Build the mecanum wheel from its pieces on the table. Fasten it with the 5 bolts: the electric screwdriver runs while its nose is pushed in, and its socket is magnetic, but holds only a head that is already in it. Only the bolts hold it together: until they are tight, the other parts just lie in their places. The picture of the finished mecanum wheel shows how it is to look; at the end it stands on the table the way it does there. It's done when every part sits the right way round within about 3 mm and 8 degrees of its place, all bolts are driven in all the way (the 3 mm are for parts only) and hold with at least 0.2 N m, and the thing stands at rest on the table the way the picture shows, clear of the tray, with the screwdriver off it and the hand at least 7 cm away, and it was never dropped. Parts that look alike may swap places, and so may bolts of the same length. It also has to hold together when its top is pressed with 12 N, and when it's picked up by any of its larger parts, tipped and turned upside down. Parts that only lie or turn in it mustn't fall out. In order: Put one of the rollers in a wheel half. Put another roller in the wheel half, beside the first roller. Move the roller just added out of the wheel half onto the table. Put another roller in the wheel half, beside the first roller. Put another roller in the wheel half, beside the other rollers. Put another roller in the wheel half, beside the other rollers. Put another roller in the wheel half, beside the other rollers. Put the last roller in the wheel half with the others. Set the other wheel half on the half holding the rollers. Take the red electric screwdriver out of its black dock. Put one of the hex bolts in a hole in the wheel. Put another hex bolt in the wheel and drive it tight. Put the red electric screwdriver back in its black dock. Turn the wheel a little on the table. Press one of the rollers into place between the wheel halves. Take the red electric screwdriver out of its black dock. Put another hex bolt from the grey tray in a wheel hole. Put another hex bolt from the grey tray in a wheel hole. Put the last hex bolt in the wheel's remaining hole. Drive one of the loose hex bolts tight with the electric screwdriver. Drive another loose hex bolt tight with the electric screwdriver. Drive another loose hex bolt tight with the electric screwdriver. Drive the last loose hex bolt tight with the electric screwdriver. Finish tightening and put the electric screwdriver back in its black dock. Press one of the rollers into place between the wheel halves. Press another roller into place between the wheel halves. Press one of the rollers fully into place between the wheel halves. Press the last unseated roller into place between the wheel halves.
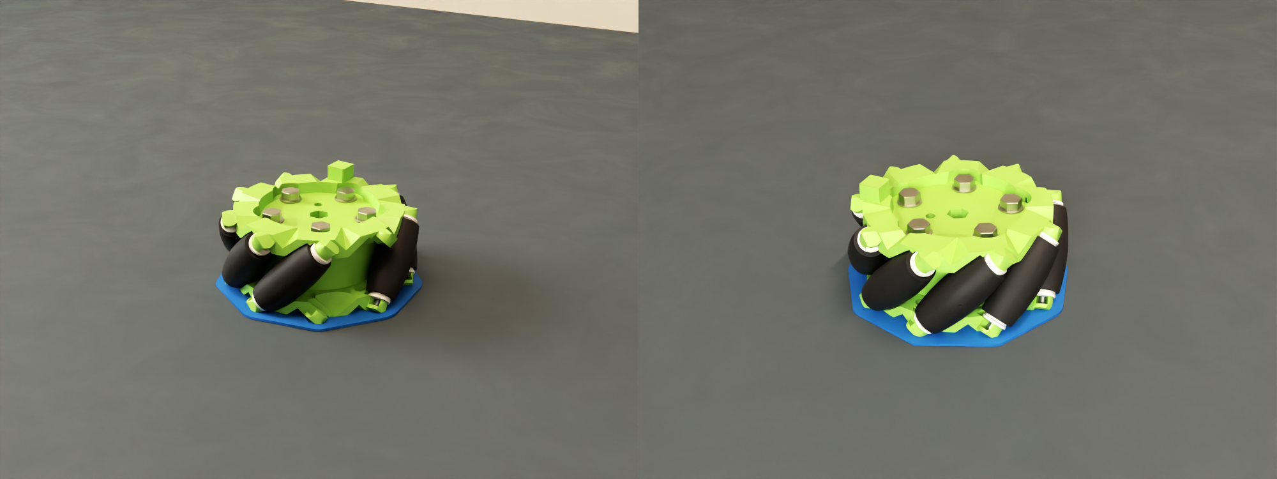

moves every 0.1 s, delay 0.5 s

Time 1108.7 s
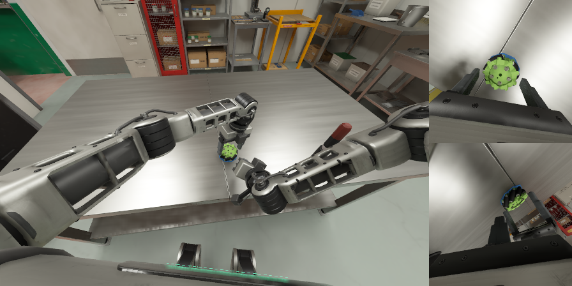C550 R529613325495560580412460524000e592543294 L517621342485599492589517543088e467558304 E505550

R499509513500500500500
R499508512
R500507510
R500506508
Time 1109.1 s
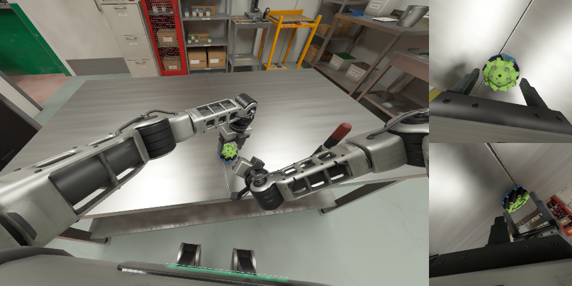C550 R529616328495560580412460524000e593546293 L517622342485599493589517543088e467558304 E505550

R500505505
R500503503
hold
hold
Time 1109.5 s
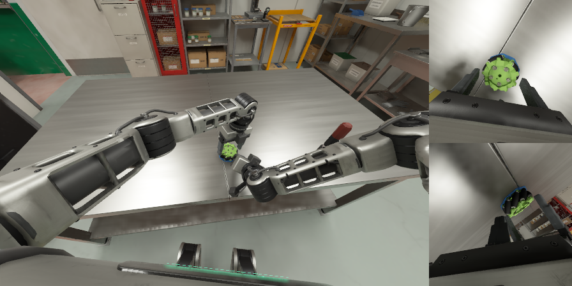C550 R528620333495560580412460524000e591547294 L517621342485599492589517543088e467558304 E505550

hold
hold
hold
hold
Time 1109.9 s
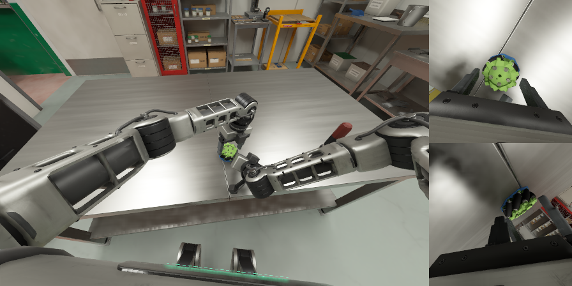C550 R528622336495560580412460524000e591548294 L517621342485599492589517543088e467558304 E505550

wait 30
R500501501
R500502502
R499503502
R499504503
R498504504
R498503503
R498502502
R498501502
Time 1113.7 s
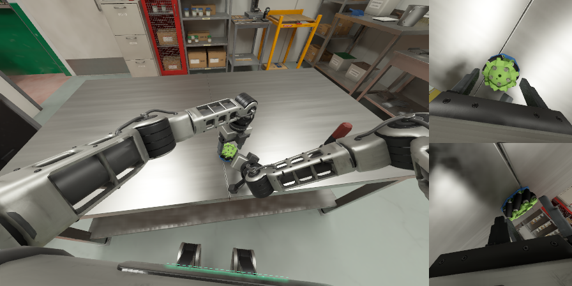C550 R528622336495560580412460524000e590548294 L517621342485599492589517543088e467558304 E505550

R498501502
R499502502
R500502502
hold
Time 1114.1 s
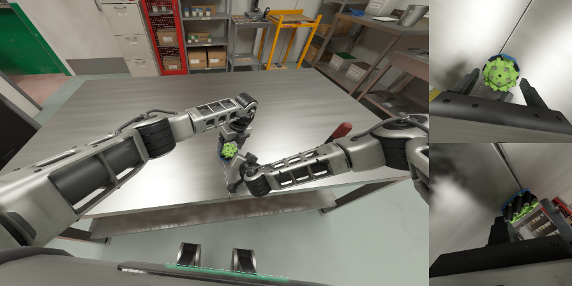C550 R527624337495560580412460524000e589549294 L517621342485599492589517543088e467558304 E505550

R500501501
R500501502
hold
hold
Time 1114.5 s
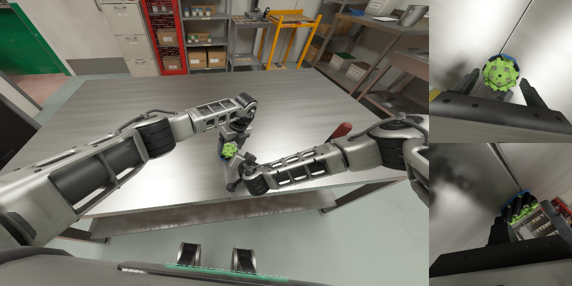C550 R527624338495560580412460524000e588550294 L517621342485599492589517543088e467558304 E505550

hold
hold
hold
hold
hold
hold
R500501502
R500502502
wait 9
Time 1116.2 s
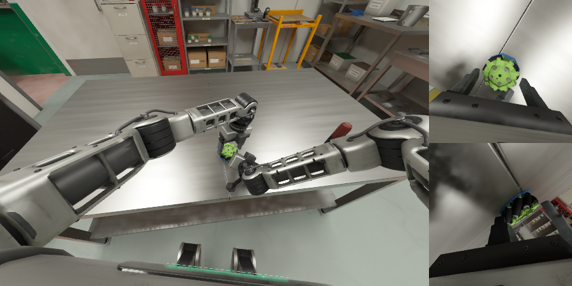C550 R527625339495560580412460524000e588550294 L517621342485599493589517543088e467558304 E505550

L499500500
hold
L498501499500501500500
L498501499500502500500
L498500499500503500500
L498500499500504500500
L498500498500504500500
L498500498500503500500
L498500499499503500500
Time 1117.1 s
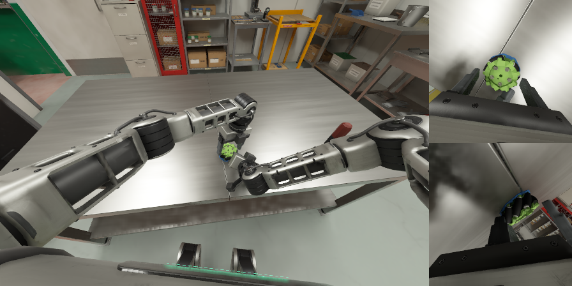C550 R527625339495560580412460524000e588550294 L516621342485599493589517542088e466558305 E505550

L498500499499504501500
L497500498499504501500
L497500497500504501500
L497500497499504500500
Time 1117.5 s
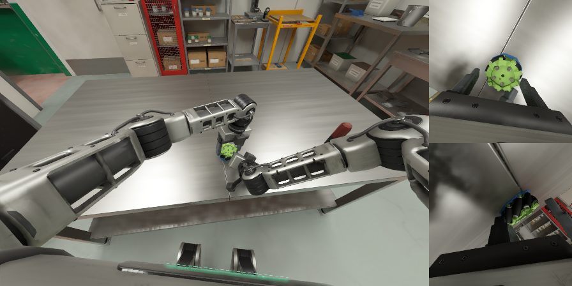C550 R527625339495560580412460524000e588550294 L515621341485599494591517538088e465559305 E505550

L496500496499504501500
L496500496499504501500
L495499497499503501500
L495499497498503501500
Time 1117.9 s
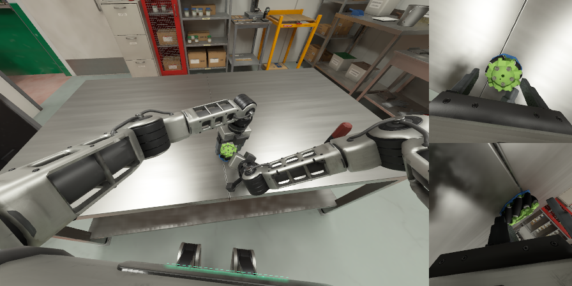C550 R526625339494560580412460524000e588550294 L515621341484599495593516533089e464559305 E505550

L495498497498503502500
L496498498
L497498498
L497499498
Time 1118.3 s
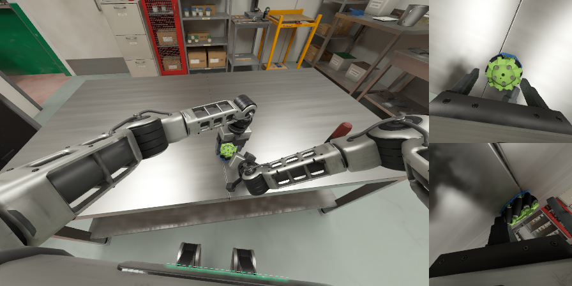C550 R526625339494560580412460524000e588550294 L515621341485599497595516529090e462559305 E505550

L497499498499500501500
hold
hold
L497499499
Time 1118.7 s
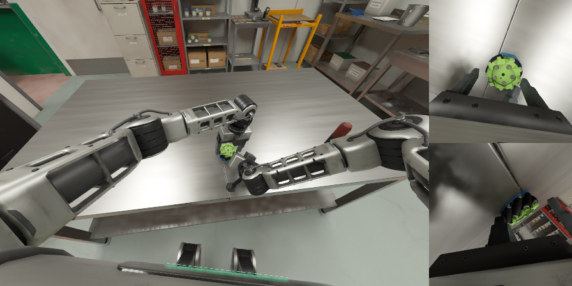C550 R526625339494560580412460524000e588550294 L515621341484599496595516526089e462559305 E505550

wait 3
R500501502
R501501503
R501500504
R502499505
R502499506
R501499507
hold
R502499508
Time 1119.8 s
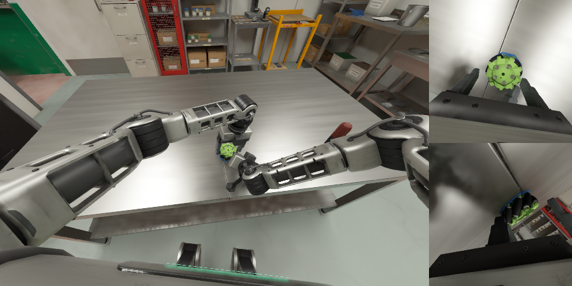C550 R526625339494560580412460524000e588550294 L515621341484599496595516526089e463559305 E505550

hold
R502500509
R502501510
R502502510
R503502509
R502501507
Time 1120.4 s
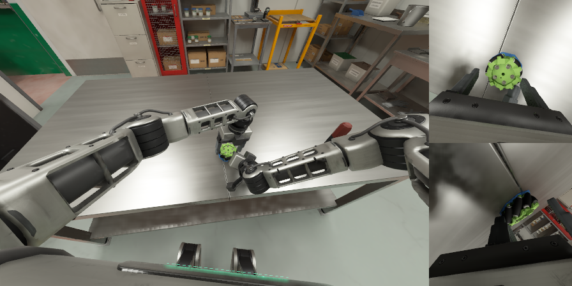C550 R526625339493561579411460524000e589549294 L515621341484599496595516526089e463559305 E505550

R502501506
R501502505
R501502504
hold
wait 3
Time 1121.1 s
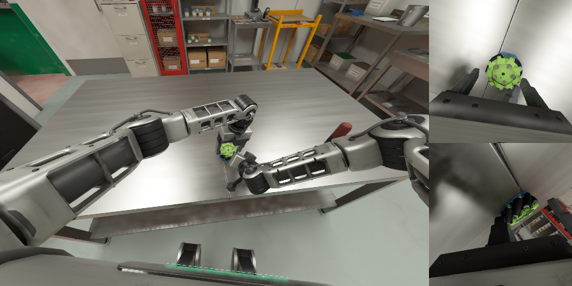C550 R526625339494561579411460524000e589550294 L515620341484599496595516526089e463559305 E505550

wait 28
R502501505
R502500505
R502500506
R501499507
hold
R502499508
R502500509
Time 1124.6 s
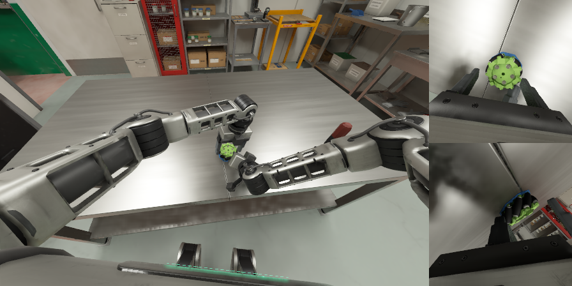C550 R527625339494560579412460524000e589550294 L515620341484599496595516526089e463559305 E505550

R501500509
R502501509
R502502509
R502501508
R502501506
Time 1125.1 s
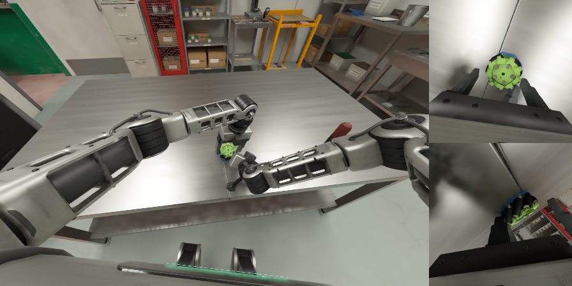C550 R526625339493561579411460524000e589550294 L515620341484599496595516526089e463558305 E505550

R502501504
R501501504
R501502504
hold
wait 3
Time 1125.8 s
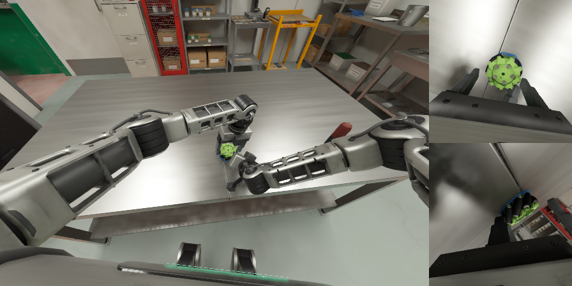C550 R527625339494561579411460524000e589550294 L515620341484599496595516526089e463559305 E505550

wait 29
L497500500
L498500501499499501500
L499500502
L499501503
L499501503
L500501503
R500502504 L501500502
